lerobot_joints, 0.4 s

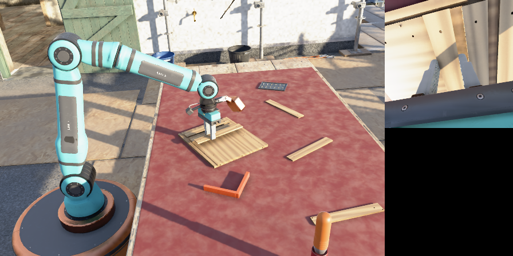R joints -5 5 111 0 64 -25, 669 48 43, 0 -1 -100, -49 87 -1, 33. Base. Camera 653 -1273 832, -4 87 -49, 100 0 -8
{"j1.pos": -4.5, "j2.pos": 4.8, "j3.pos": 111.1, "j4.pos": 0.1, "j5.pos": 64.0, "j6.pos": -24.7, "grip.pos": 30, "forward.pos": 0.0, "left.pos": 0.0, "turn_left.pos": 0.0}

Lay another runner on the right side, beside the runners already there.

{"j1.pos": -4.6, "j2.pos": 5.2, "j3.pos": 111.6, "j4.pos": 0.2, "j5.pos": 63.0, "j6.pos": -24.5, "grip.pos": 22, "forward.pos": 0.0, "left.pos": 0.0, "turn_left.pos": 0.0}
